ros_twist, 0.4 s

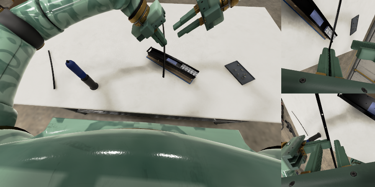R 524 -116 244, -5 71 -70, -1 -70 -71, 27. L 501 -65 207, -1 -70 -71, -1 -71 70, 2. Base. Camera 167 3 484, 36 2 -93, 7 -100 0

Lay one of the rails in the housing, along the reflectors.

right_twist: {linear: {x: 0.196, y: 0.044, z: -0.047}, angular: {x: 0.01, y: 0.05, z: 0.04}}
right_gripper: {position: 0.021}
left_twist: {linear: {x: 0.000, y: 0.000, z: 0.000}, angular: {x: 0.00, y: 0.00, z: 0.00}}
left_gripper: {position: 0.000}
cmd_vel: {linear: {x: 0.000, y: 0.000}, angular: {z: 0.000}}
